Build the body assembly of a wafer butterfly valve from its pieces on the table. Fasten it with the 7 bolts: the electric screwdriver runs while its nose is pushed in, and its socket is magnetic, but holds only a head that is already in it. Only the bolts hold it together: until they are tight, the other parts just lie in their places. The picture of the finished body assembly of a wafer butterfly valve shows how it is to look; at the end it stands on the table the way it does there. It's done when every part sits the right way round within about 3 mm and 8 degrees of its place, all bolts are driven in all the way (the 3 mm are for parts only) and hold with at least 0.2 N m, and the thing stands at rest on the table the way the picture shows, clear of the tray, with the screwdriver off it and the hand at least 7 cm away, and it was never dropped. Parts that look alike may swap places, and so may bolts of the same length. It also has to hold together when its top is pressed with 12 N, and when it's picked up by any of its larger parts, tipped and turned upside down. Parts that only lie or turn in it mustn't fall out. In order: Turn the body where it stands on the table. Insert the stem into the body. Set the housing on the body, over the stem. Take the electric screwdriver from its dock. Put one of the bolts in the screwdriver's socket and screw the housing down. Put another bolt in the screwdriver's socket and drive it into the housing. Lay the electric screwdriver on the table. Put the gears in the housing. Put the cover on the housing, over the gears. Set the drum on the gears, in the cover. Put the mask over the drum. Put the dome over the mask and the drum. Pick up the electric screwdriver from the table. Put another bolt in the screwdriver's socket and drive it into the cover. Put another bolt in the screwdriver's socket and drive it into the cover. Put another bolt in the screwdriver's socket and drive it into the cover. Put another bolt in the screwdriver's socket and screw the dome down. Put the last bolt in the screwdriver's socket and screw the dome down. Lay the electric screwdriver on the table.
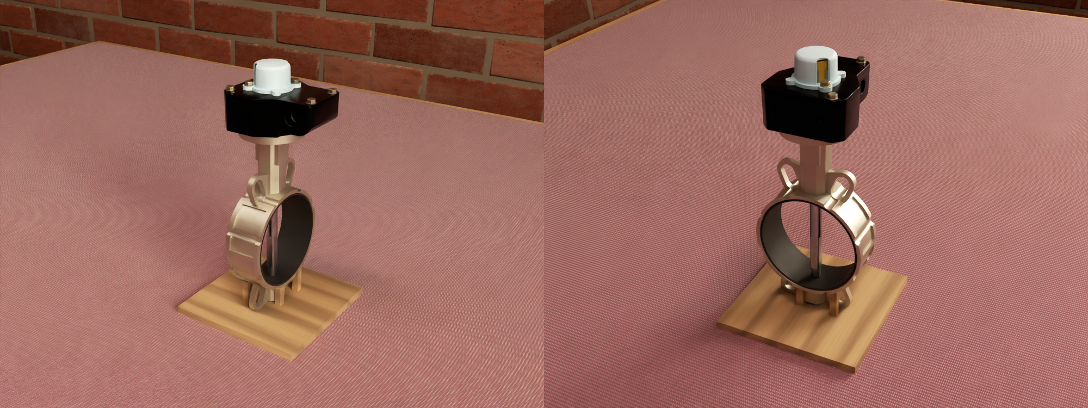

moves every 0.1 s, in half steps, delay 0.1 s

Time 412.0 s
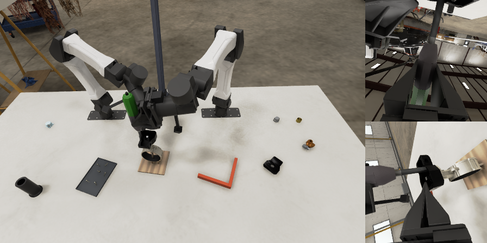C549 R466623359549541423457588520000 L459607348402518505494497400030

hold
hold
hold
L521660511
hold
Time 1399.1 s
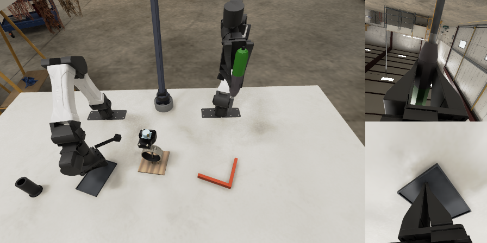C549 R416674348501600492573494432002 L539584359499516401600497499030

R493496492495526499500
R494496494496520500500
hold
hold
hold
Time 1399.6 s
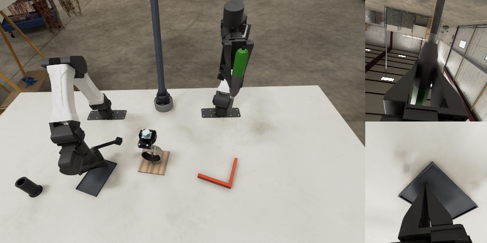C549 R416674347501600492564493423002 L539584359499516401600497499030

hold
hold
R498494497497500499500
R503496498499498498507
hold
R501496497
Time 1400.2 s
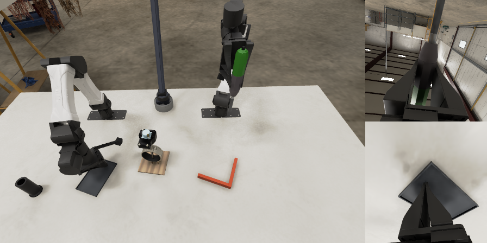C549 R416674347501600492563493423007 L539584359499516401600497499030

R500496496
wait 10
R500494496
R503480498497492499500
R507464500496482500500
R505472501499470503500
R503482501502458503500
R502488496502448503500
R502496499502442503504
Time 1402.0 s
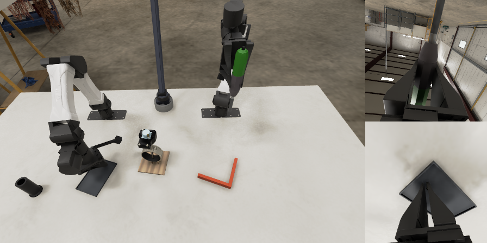C549 R417673348501600493568494427007 L539584359499516401600497499030

R501502502503438505500
R500506504503436505500
R502504503503434505500
R503500501502434503500
R506500499502434503500
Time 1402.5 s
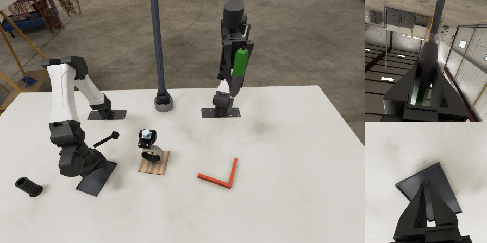C549 R417672348501600492587495451011 L539584359499516401600497499030

R509500499503432501500
R509502499503432501500
R507502500503432501500
R506502499503434501500
R506502499501434502500
